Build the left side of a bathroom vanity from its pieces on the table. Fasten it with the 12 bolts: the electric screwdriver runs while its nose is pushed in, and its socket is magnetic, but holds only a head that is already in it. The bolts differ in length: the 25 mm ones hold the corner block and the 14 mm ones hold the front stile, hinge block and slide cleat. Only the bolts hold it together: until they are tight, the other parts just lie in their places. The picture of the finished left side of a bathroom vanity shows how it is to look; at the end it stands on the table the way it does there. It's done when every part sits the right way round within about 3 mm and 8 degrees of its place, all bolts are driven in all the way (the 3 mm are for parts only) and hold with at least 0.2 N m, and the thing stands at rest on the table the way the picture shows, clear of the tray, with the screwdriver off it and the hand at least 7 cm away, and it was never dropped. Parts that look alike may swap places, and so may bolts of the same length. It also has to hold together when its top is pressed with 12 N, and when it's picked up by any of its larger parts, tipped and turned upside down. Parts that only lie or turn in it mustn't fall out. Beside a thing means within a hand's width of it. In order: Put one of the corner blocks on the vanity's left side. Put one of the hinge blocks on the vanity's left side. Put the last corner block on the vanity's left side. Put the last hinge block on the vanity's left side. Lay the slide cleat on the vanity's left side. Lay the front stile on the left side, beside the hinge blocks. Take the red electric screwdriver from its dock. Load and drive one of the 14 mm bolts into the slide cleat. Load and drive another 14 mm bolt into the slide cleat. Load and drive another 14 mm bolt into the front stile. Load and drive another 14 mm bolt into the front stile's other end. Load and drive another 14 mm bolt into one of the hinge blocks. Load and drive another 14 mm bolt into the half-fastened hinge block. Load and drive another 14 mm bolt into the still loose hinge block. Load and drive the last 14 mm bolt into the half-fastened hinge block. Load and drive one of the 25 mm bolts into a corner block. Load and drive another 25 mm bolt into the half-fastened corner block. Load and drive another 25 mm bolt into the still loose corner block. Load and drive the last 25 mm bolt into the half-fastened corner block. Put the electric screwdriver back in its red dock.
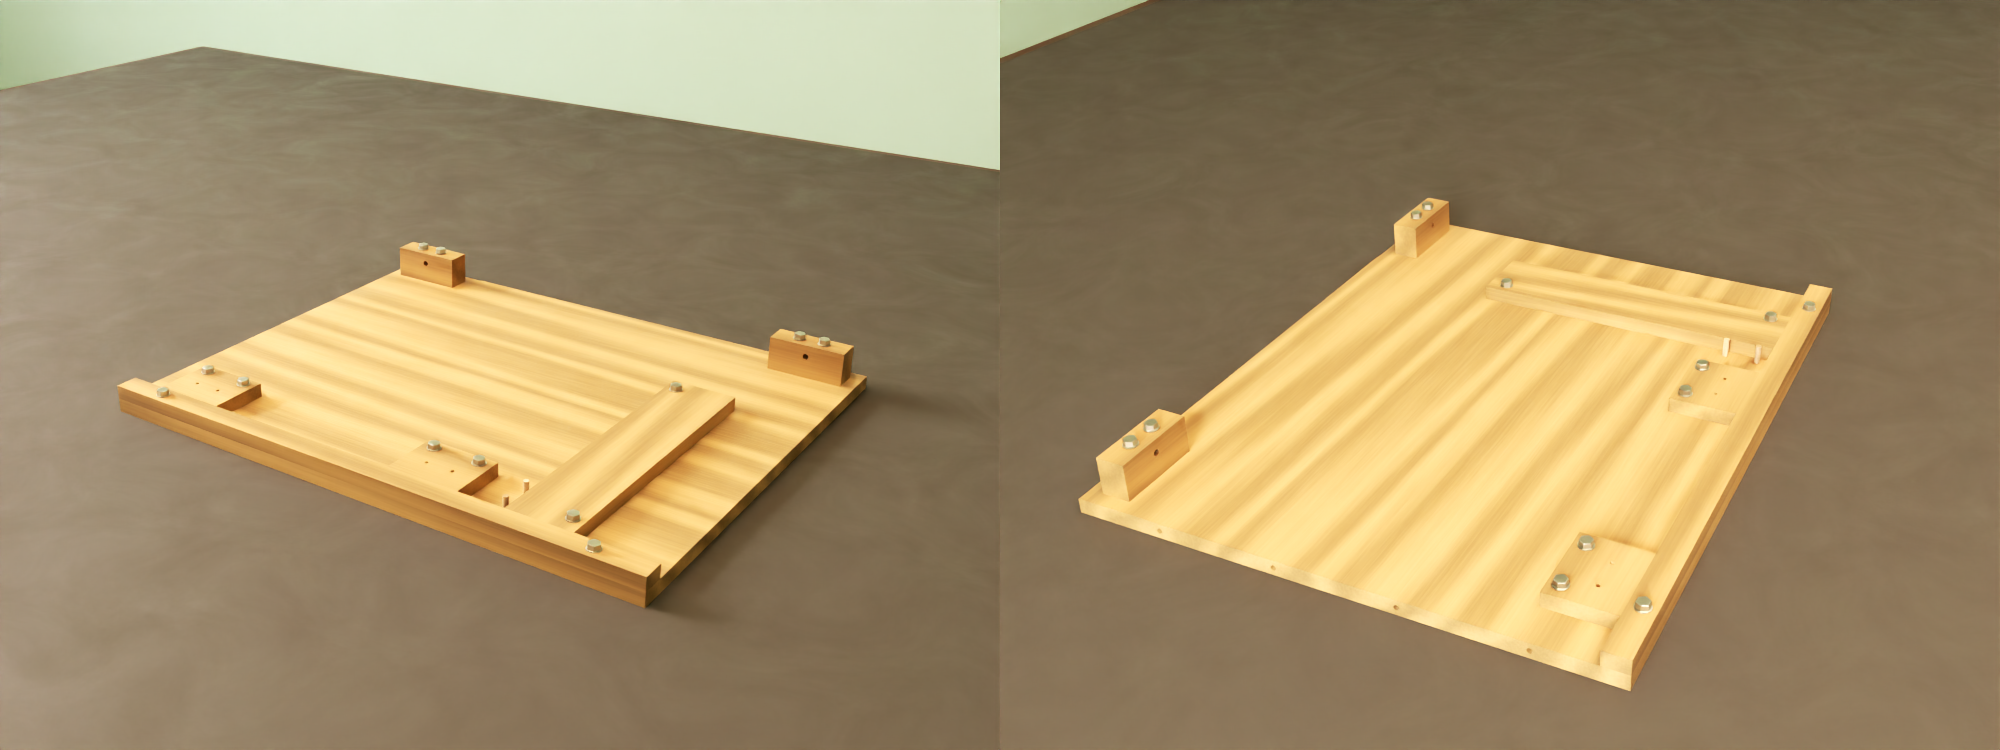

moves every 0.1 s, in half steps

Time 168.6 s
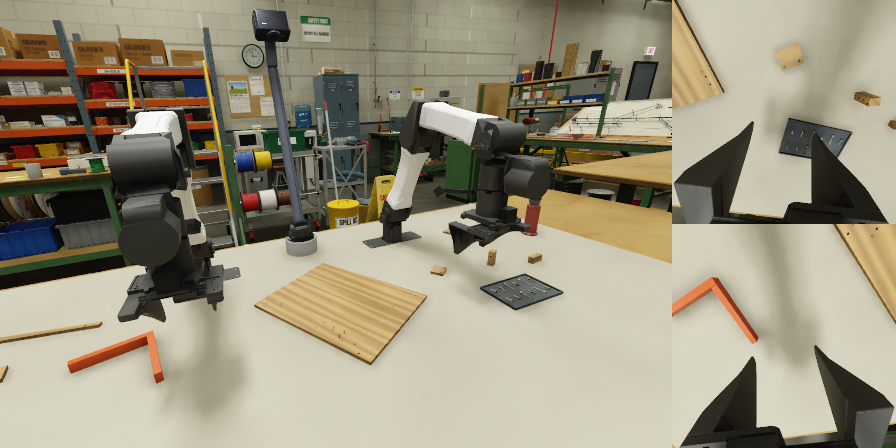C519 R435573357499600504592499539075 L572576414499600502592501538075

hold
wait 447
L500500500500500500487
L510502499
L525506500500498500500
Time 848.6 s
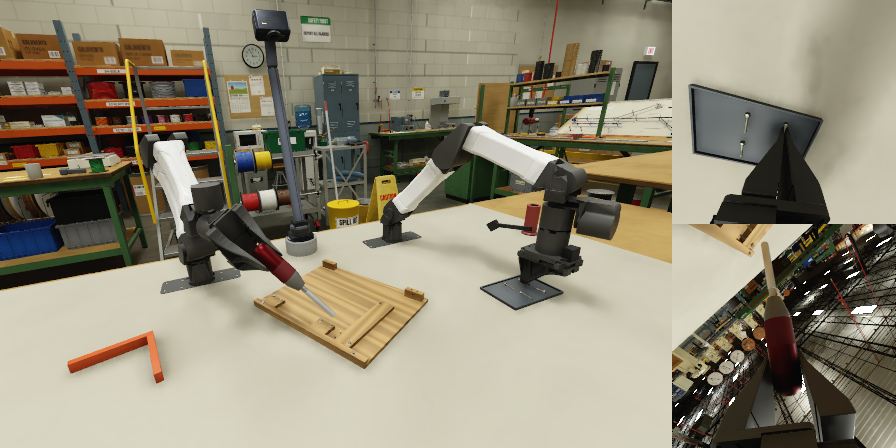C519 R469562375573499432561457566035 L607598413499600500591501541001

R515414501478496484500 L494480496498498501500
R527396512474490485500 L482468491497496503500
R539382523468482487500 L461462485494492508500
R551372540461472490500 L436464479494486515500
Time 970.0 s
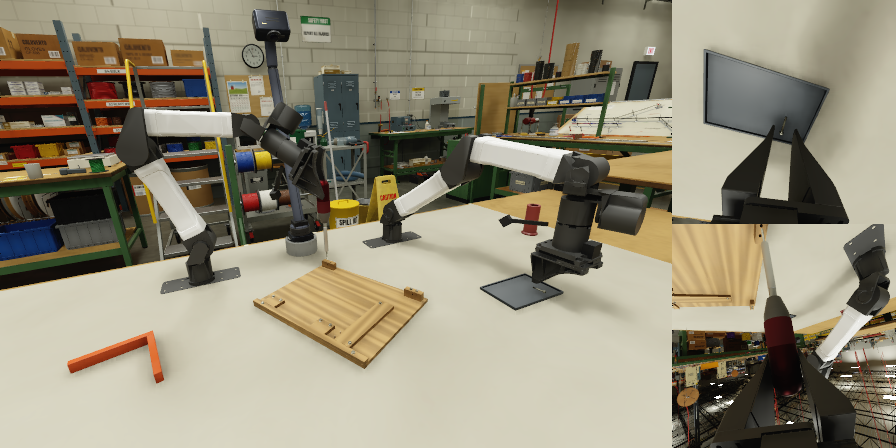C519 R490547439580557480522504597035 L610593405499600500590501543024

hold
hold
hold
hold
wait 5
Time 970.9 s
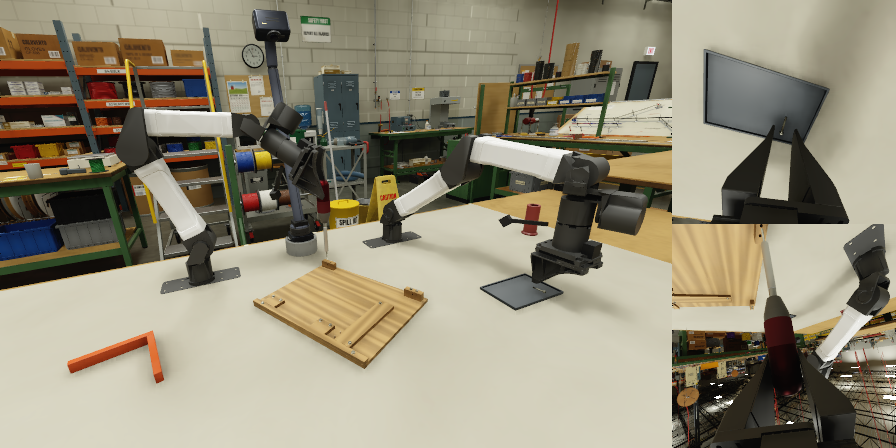C519 R490547439580557480522504597035 L610593405499600500590501543024

hold
hold
hold
hold
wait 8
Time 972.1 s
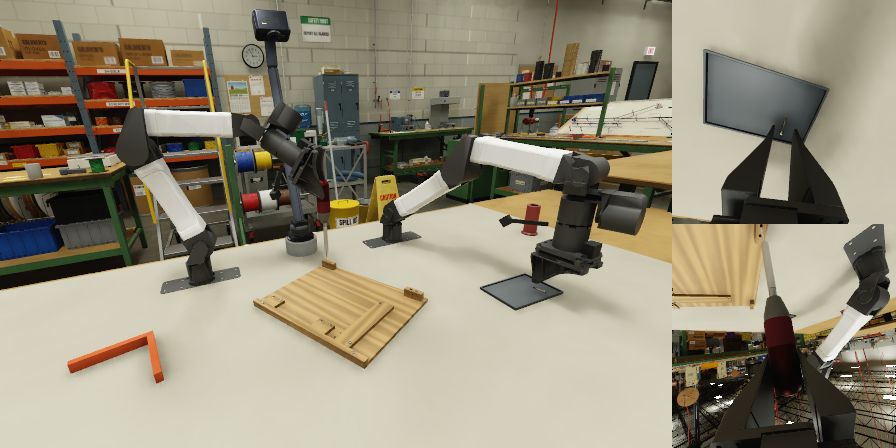C519 R490547439580557480522504597035 L610593405499600500590501543024

hold
hold
hold
hold
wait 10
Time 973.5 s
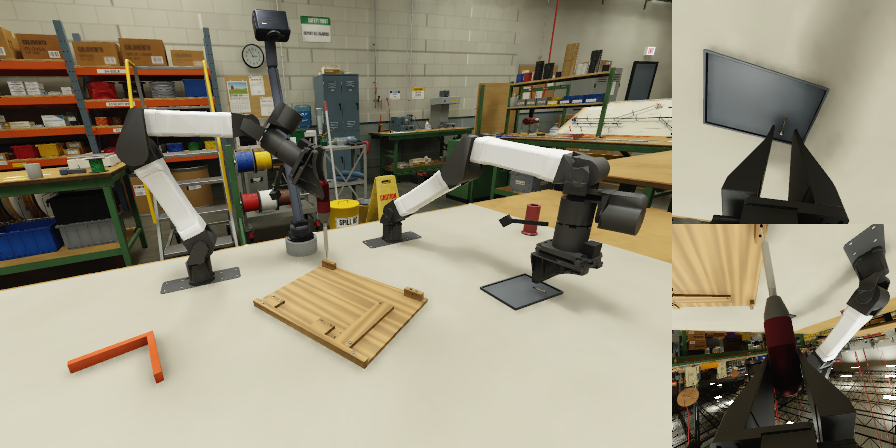C519 R490548439580557480522504597035 L610593405499600500590501543024

hold
hold
hold
hold
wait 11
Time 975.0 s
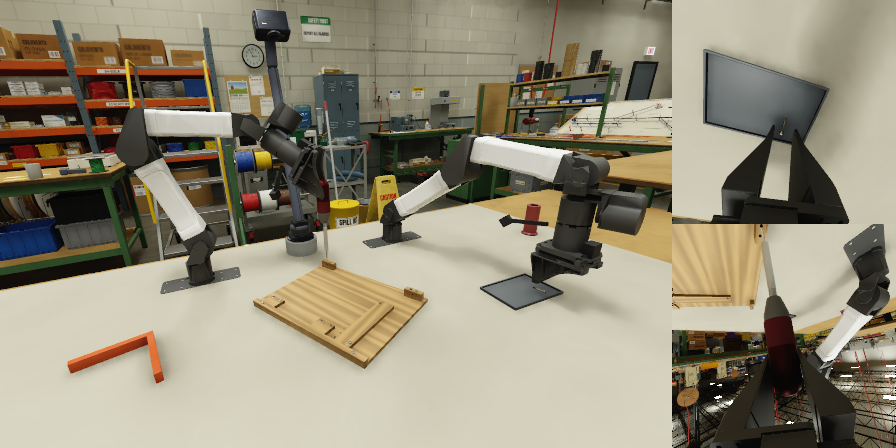C519 R490548439580557480522504597035 L610593405499600500590501543024

hold
hold
hold
hold
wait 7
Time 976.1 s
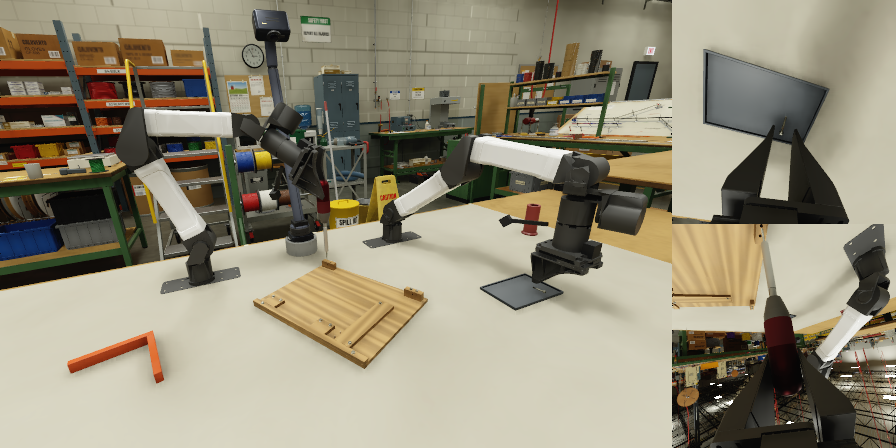C519 R490548439580557480522504597035 L610593405499600500590501543024

hold
hold
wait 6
R517462501 L501504502502504499486
R515464501 L499510498501510497500
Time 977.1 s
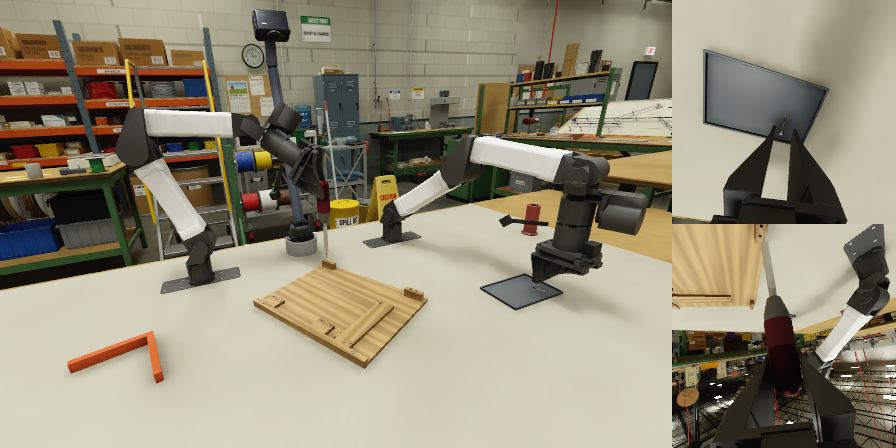C519 R490548439580557480522504597035 L610593405499600500591501542012

R515466501 L499516498499512498500
R515466501 L499518498500510500500
R517466501 L499510498499506498500
L499502498
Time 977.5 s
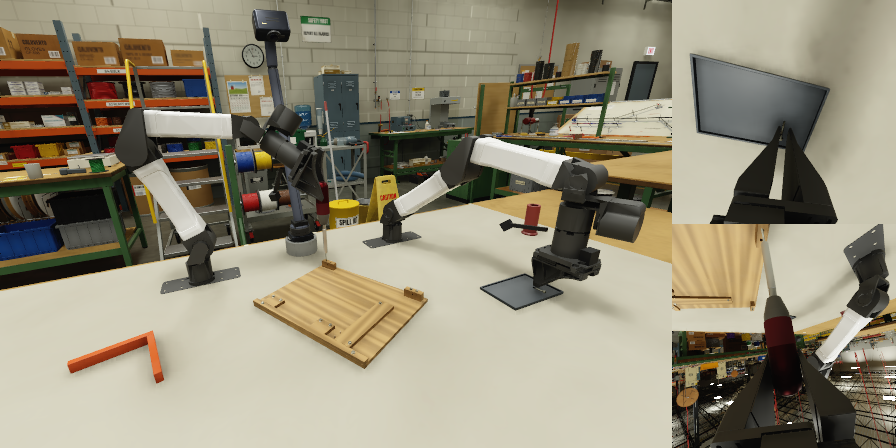C519 R490549439580557480522504598035 L610596405499600500593500537010

R519464500
hold
R519464500
hold
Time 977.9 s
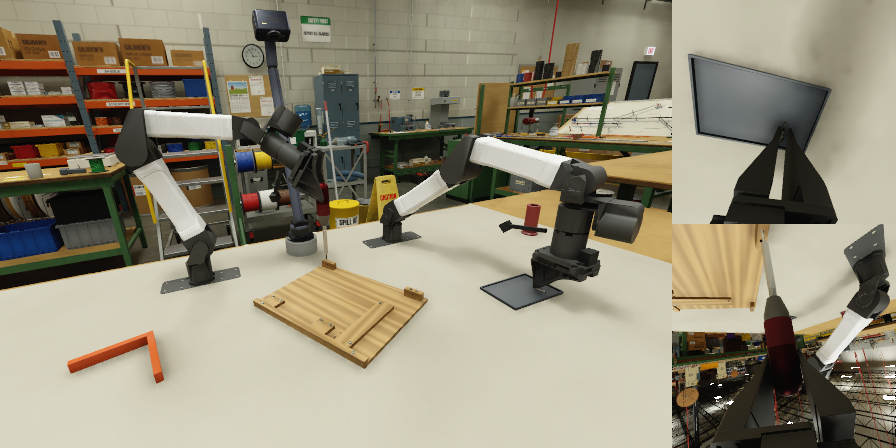C519 R490549439580557480522504597035 L610597405500600500593500537010

R519464500
hold
hold
hold
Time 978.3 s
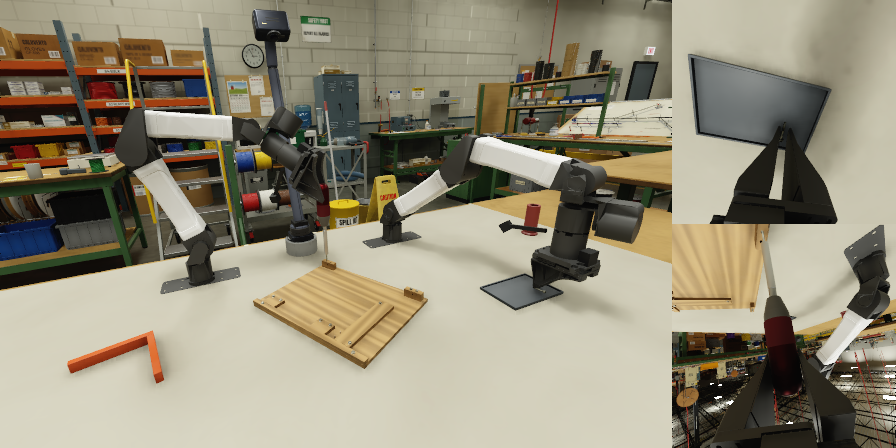C519 R490550439580557480522504597035 L610597405499600500593500537010

hold
hold
hold
hold
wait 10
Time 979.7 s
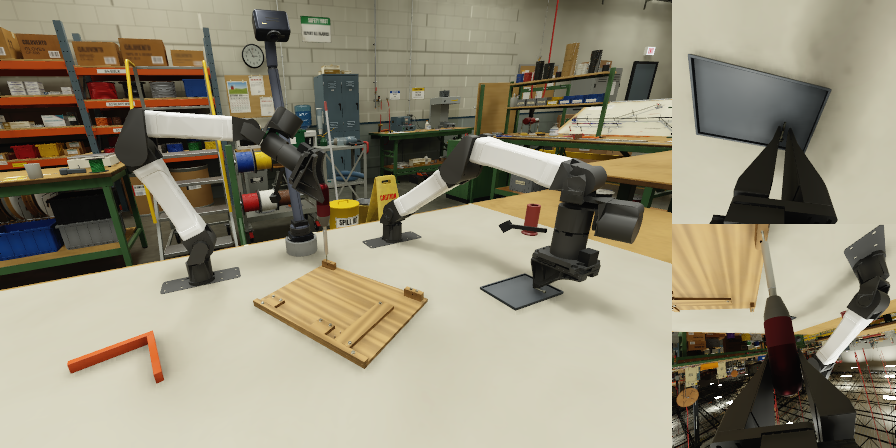C519 R490550439580557480522504597035 L610597405499600500593500537010

hold
hold
hold
hold
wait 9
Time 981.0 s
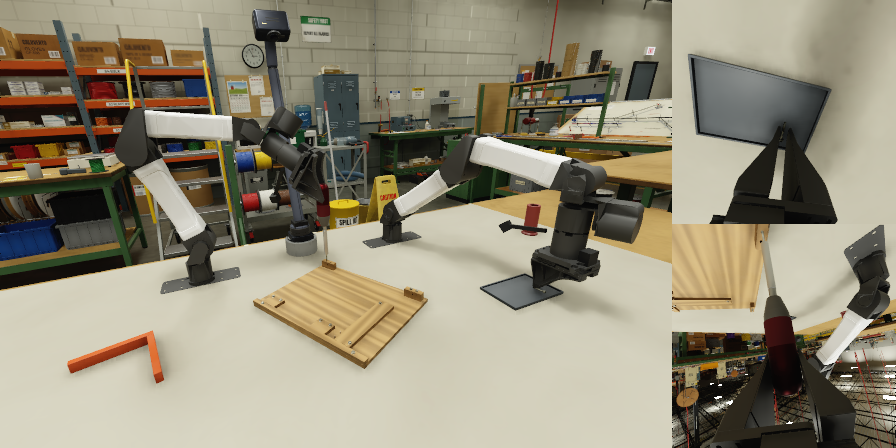C519 R490550439580557480522504597035 L610597405499600500593500537010

hold
hold
hold
hold
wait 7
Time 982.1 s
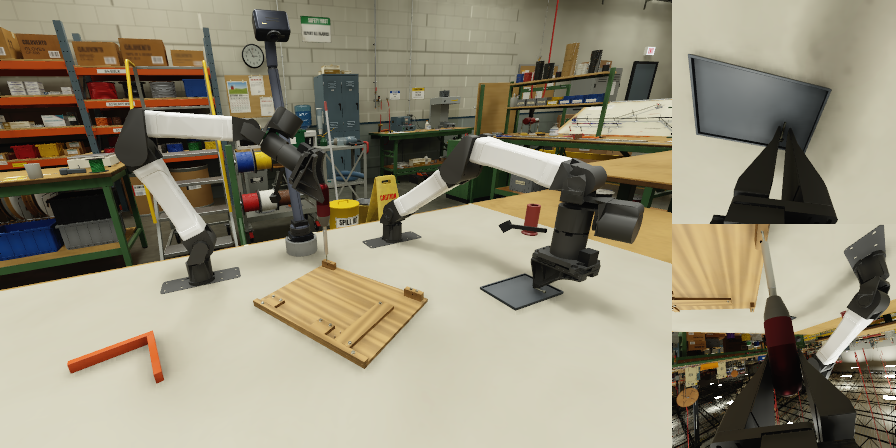C519 R490550439580557480522504597035 L610597405499600500593500537010

hold
hold
hold
hold
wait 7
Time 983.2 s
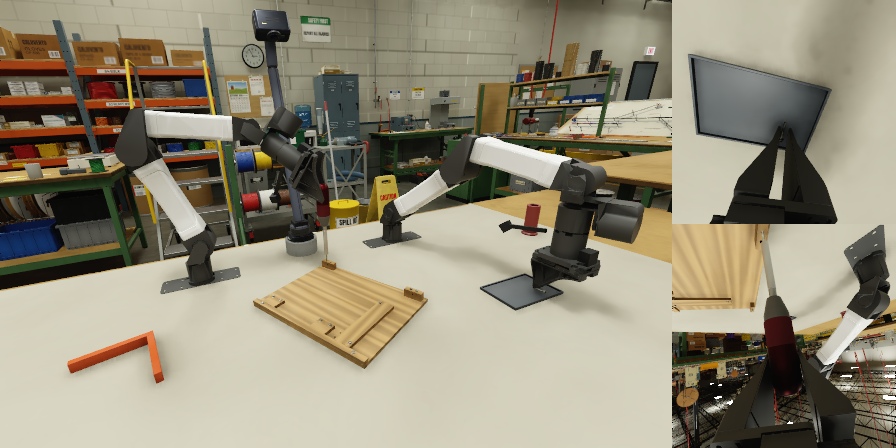C519 R490550439580557480522504597035 L610597405499600500593500537010

hold
hold
hold
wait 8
R518462498 L499498498
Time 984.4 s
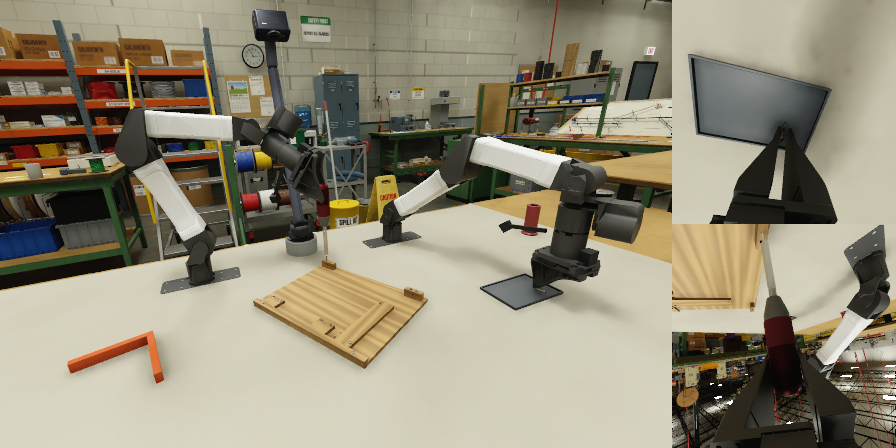C519 R490550439580557479522504597035 L610597405500600500593500537010

R518466496 L499502498
R518468496 L499504498
R518470498 L499504498
R519470500 L501502497
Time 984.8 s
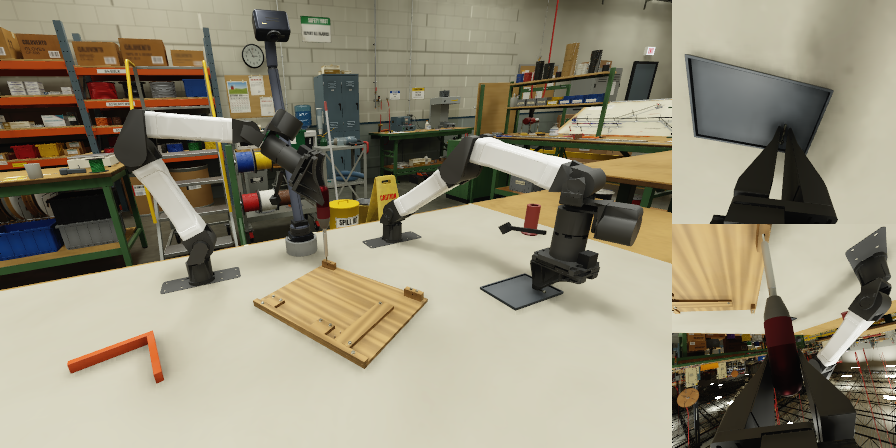C519 R490551439580557480522504597035 L610598405499600500593500537010

R517472501 L501502497
R519472500 L499502498
R519472500
R517472501 L497502499500502500490
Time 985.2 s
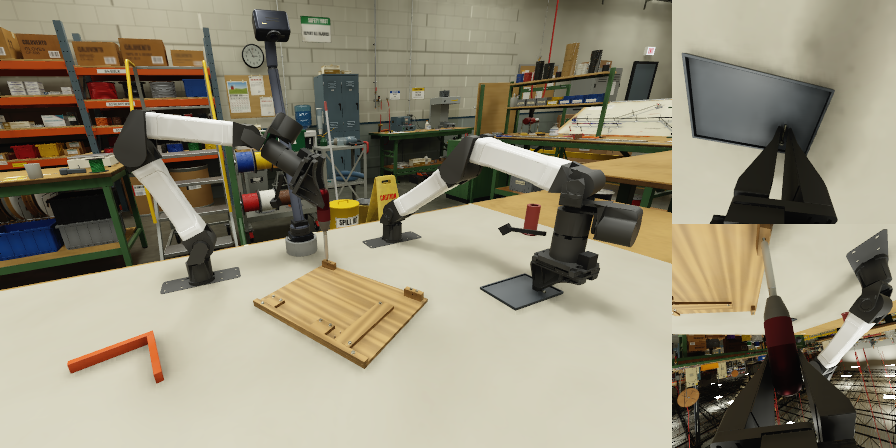C519 R490553439580556480522504597035 L610598405500600500593500536010

R515474501501502485500
R513478502501502489500
R511482501501502491500
R506490500502502493500
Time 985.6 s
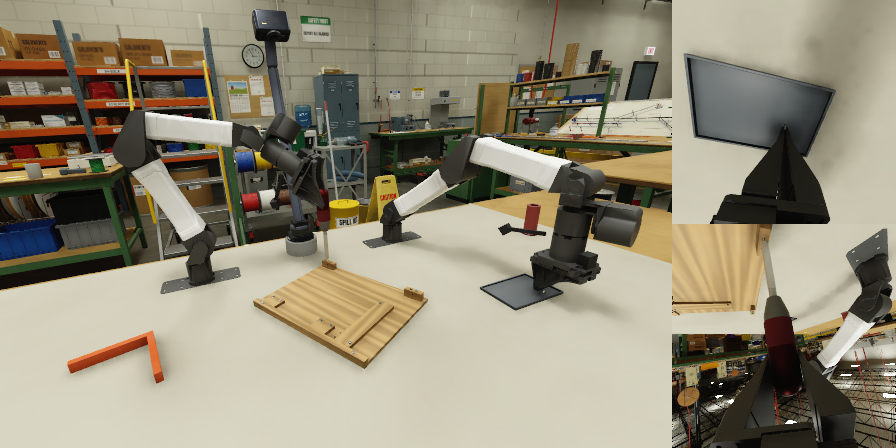C519 R490553439580556480522504597035 L610598405501600501591499540001

R501500502501502497500
R494512502499500504500
R487526500499500511500
R478542499499500517500
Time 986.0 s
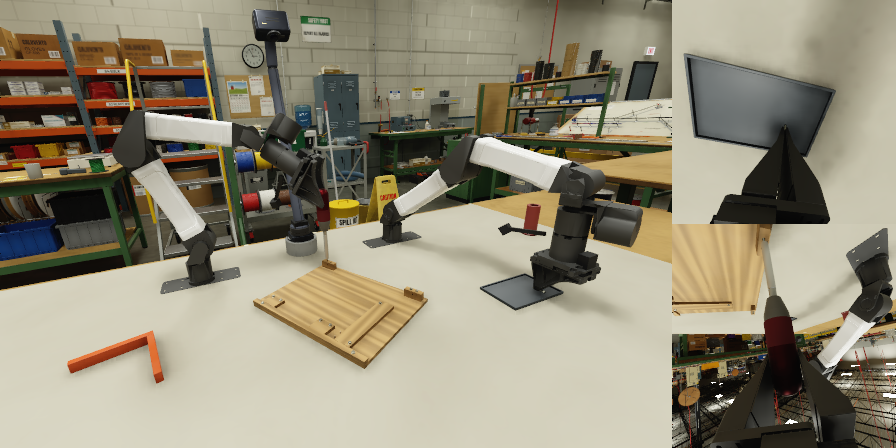C519 R490553439580556479522504597035 L610598405498600499594502535001

R468558500498498526500
R458572501496498533500
R448588501497498541500
R440596497496496546500
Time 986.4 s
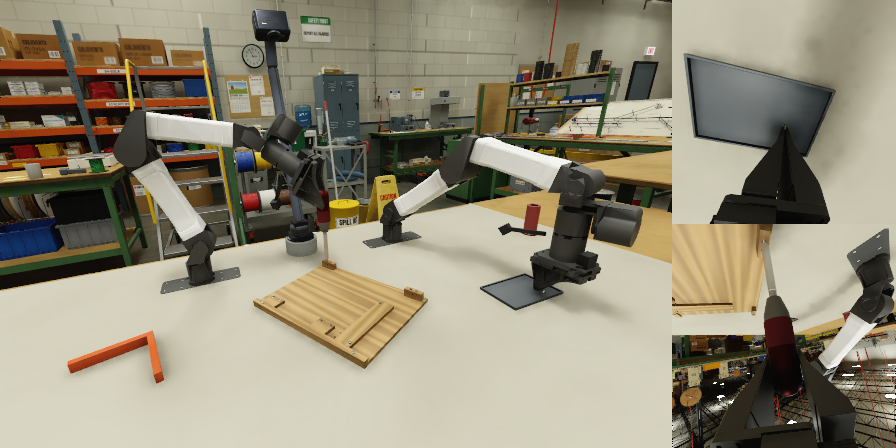C519 R490554439579557479523504597035 L610598405497600499594503533001

R436598498496496546500
R434598499497496547500
hold
R435598501
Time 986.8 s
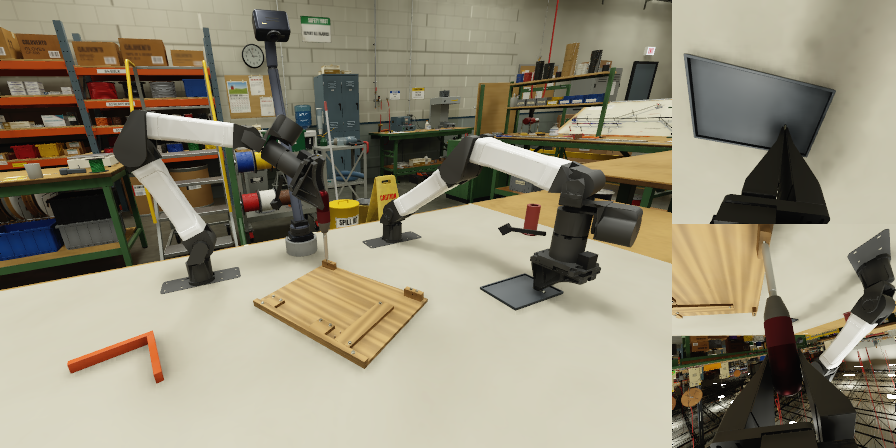C519 R490555439579557479523504597035 L610598405498600499594502535001

hold
R434598497
R434600497
R433600501495494548500
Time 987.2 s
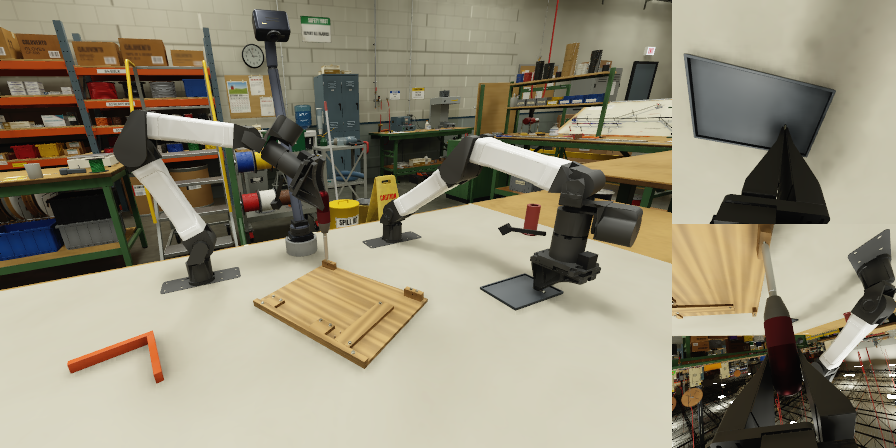C519 R490555439579557479523505597035 L610598405497600499594503533001

hold
R432600498
hold
hold
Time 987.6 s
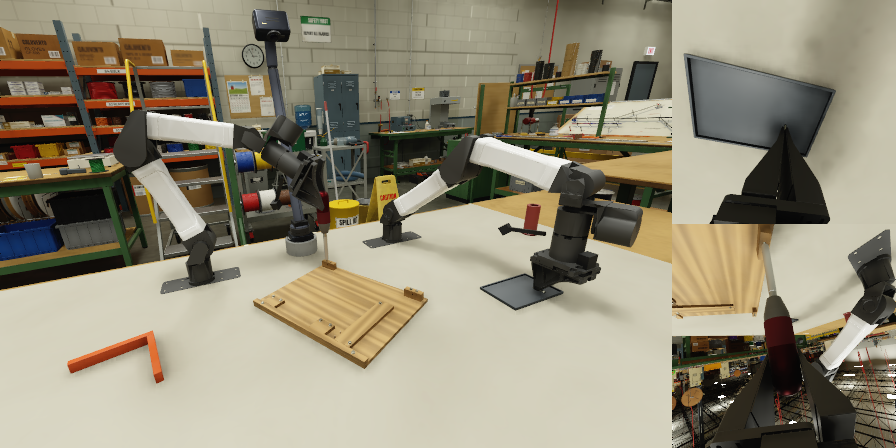C519 R490555439579557479523505597035 L597603419508591541514458590001

R430600498
R429602496496494550500
hold
R429602501
